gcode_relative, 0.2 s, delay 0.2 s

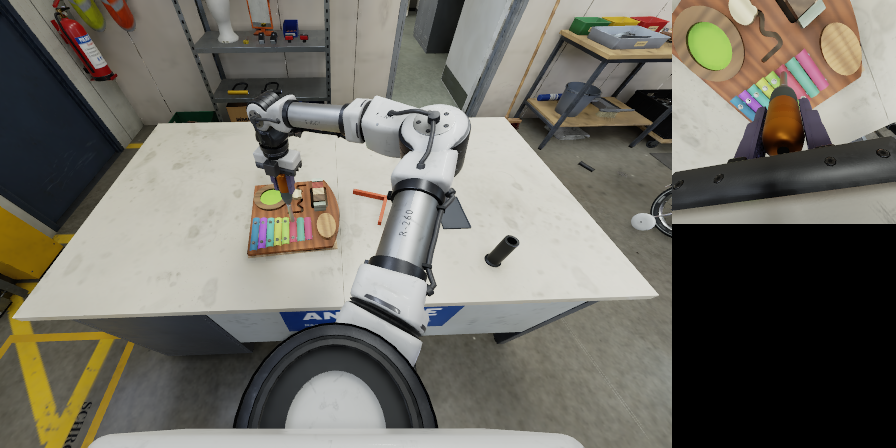R 767 147 187, 0 -1 -100, -33 -94 1, 35. Base. Head 0 52. Camera 244 0 683, 62 0 -79, 0 -100 0

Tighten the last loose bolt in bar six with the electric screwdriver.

G91 G1 X0.0 Y0.0 Z0.0 A0.0 B0.0 C0.0 S0.0
